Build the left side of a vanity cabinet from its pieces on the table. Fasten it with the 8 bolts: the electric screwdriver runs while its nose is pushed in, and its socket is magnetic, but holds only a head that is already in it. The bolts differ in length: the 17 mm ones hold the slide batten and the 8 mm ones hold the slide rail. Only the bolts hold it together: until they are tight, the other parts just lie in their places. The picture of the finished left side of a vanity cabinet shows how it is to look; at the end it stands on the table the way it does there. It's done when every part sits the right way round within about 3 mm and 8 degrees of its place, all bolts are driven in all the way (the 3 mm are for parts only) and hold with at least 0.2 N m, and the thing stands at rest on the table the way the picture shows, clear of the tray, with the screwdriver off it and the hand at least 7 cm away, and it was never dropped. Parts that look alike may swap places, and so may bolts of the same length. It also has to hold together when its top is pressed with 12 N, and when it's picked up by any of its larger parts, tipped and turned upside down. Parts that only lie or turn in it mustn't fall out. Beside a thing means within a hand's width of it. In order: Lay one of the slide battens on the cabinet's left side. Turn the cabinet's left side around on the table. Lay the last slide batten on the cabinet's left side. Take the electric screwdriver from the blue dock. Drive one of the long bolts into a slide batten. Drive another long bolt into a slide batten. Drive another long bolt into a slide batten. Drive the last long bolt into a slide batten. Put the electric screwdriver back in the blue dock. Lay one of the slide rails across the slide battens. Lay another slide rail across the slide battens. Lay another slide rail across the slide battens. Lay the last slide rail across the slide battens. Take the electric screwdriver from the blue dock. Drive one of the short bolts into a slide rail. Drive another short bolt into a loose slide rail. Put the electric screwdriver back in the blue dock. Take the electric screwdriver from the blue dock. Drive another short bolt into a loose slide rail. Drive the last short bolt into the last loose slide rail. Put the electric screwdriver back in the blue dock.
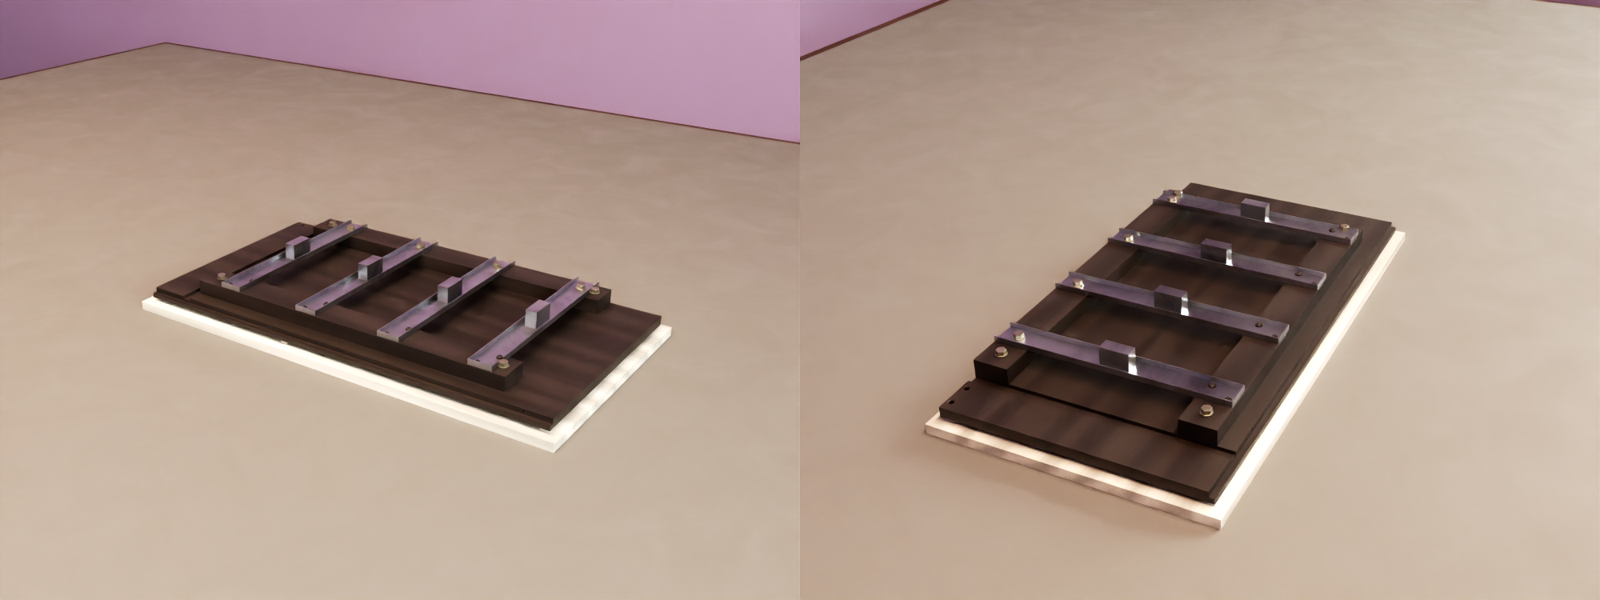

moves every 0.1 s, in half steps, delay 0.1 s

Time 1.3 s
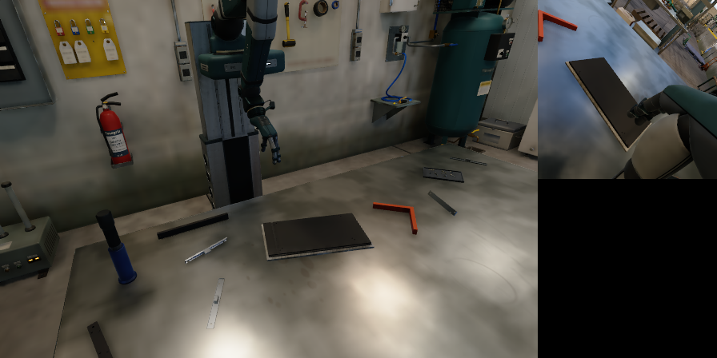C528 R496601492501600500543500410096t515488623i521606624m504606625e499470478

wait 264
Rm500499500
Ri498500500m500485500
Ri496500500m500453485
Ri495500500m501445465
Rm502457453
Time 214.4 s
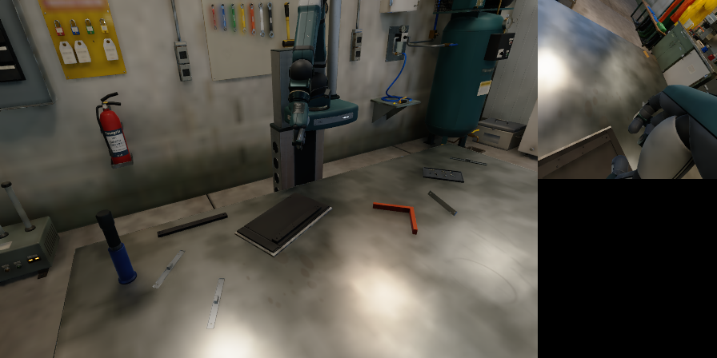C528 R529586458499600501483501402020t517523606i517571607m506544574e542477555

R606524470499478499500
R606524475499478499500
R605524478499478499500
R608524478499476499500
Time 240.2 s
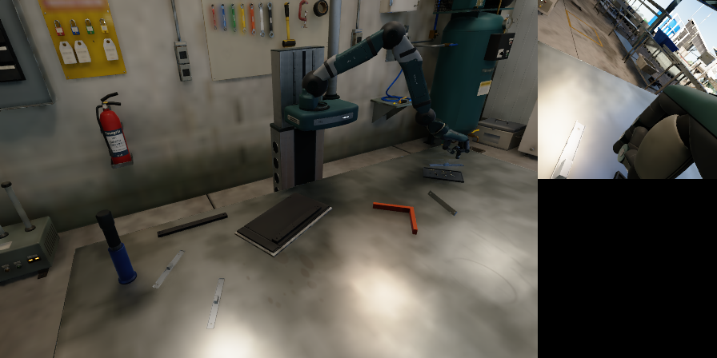C528 R698637537527596491591471470000t521544580i517547624m506544574e618515560

R495538480
R496538493
R499532499499500499500
R499518501
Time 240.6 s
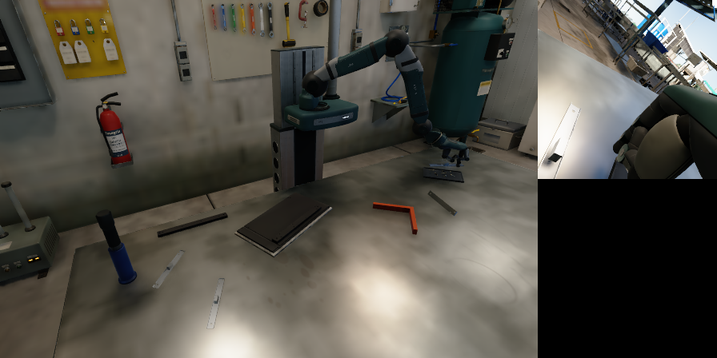C528 R697644535529595490590469469000t521544580i517547624m506544574e621521557

R500506500
hold
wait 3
R499502501
R497508500
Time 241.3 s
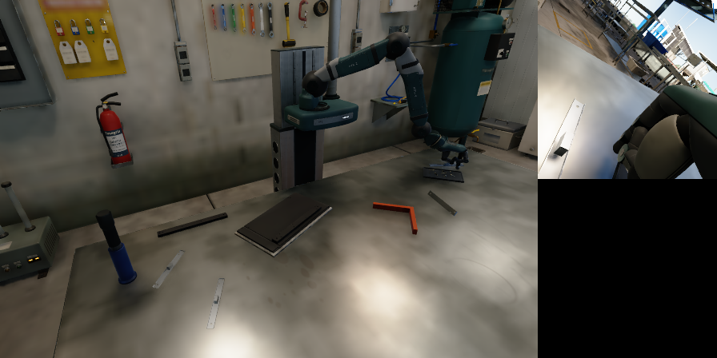C528 R697644535529595490590469469000t521544580i517547624m506544574e621522557

R497512500
R497514500
R497512500
R496508496501502499500
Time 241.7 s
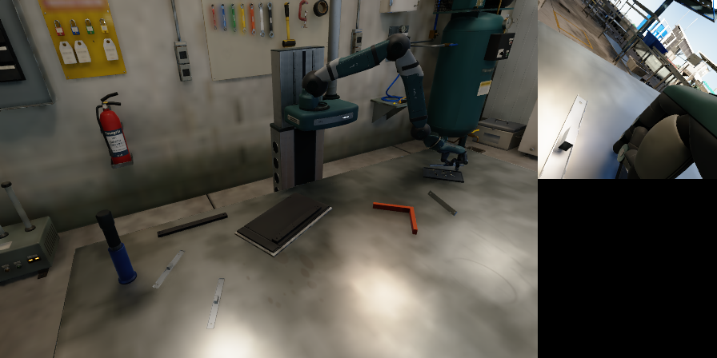C528 R697647535529595490590469469000t521544580i517547624m506544574e622524557

R495504491
R492504486500504500500
R490504474500504503500
R486506456500508503500
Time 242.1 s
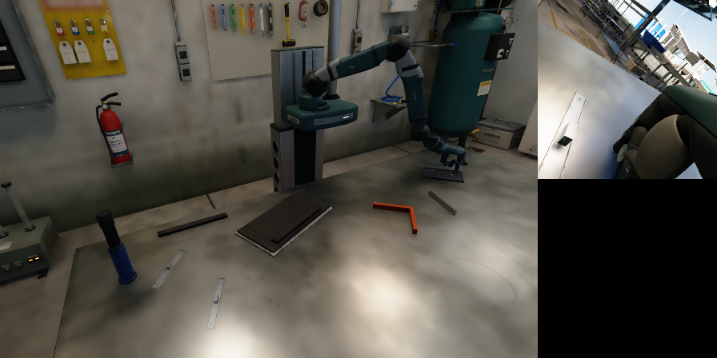C528 R696647533529595489589469467000t521544580i517547624m506544574e622524556

R481506438500512500500
R474504428500514500500
R467504427499514501500
R461502429499514501500
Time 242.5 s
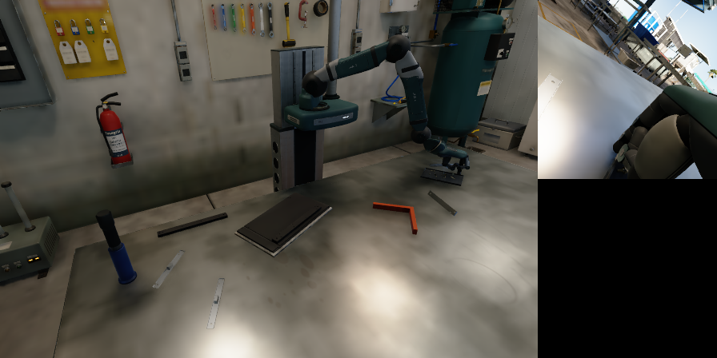C528 R692647522529595487586469461000t521544580i517548625m506544574e619524549

R457502436500514500500
R454502445500512500500
R454502453500510503500
R462502465500508503500
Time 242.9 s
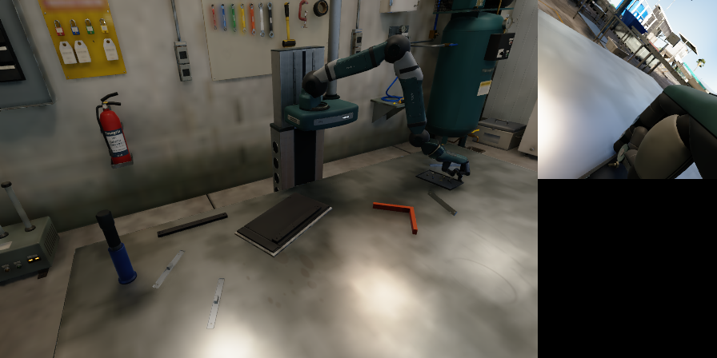C528 R684647510527595485582469453000t521544580i517550625m506544574e616523544

R471500478
R488492490500502500500i500497499
R499478496i500496499
R501458499i500496498
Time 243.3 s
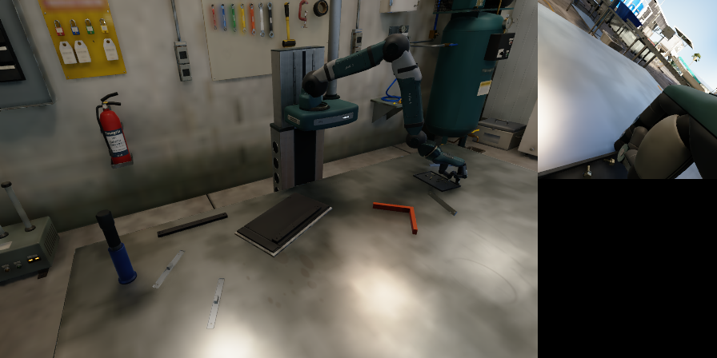C528 R681646507527595484581469451000t521544580i517549625m506544574e614521543

R501448501i500498499
R503450500i500501500
R503462500
R500480500
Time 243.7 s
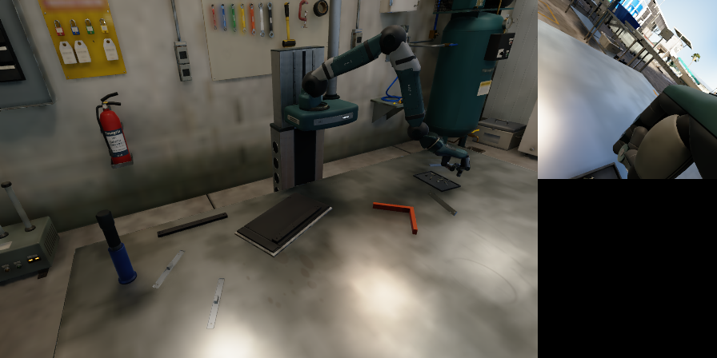C528 R681635507527595484581469451000t521544580i517547624m506544574e611514545

hold
hold
hold
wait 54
R499482499
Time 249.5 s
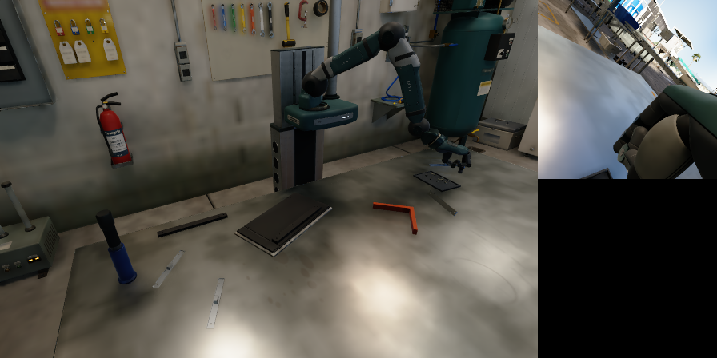C528 R681634507527595484581469451000t521544580i517548624m506544574e610513545

R497456500
R496426501
R499404501
R500392500
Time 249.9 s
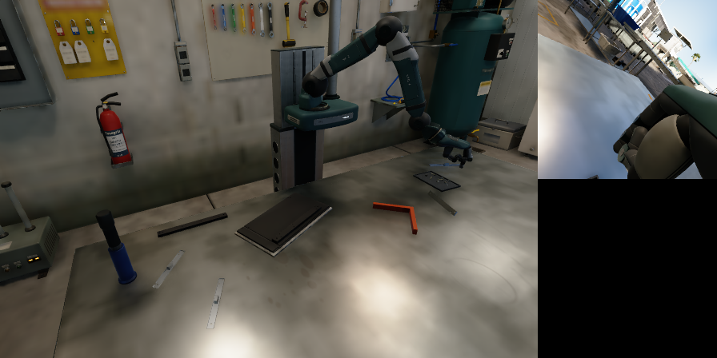C528 R681621507527595484581469451000t521544580i517548624m506544574e604503549

R500390500
R499392496
R496394490501502501500
R482400475501506501500
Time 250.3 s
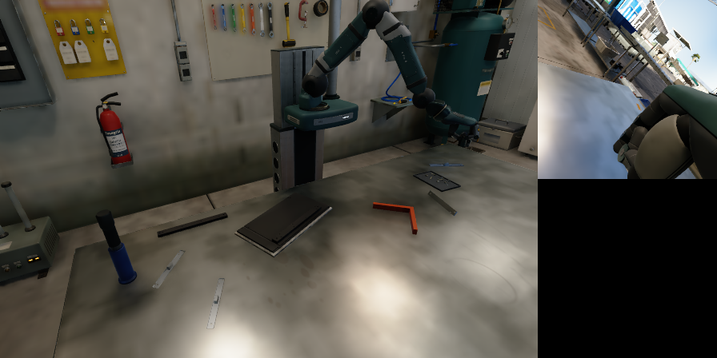C528 R680598507527595484581469450000t521544580i517548624m506544574e592490556

R466408458501510501500
R450430443501514504500
R436456434503516506500
R426478429504520504500
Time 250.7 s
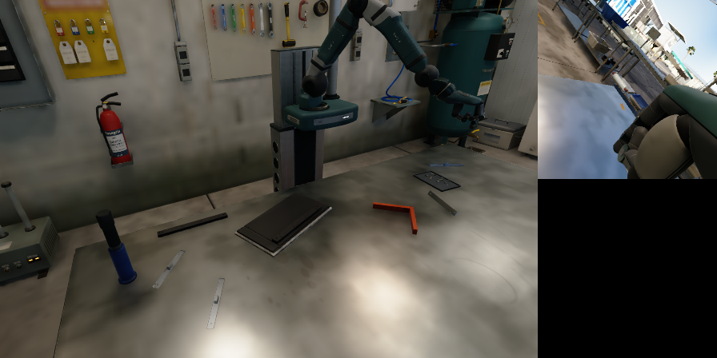C528 R673584498524596483578471444000t521544580i517548624m506544574e581483558

R422490428504520504500
R416494431504520504500
R412498435504520504500
R407498436503522503500
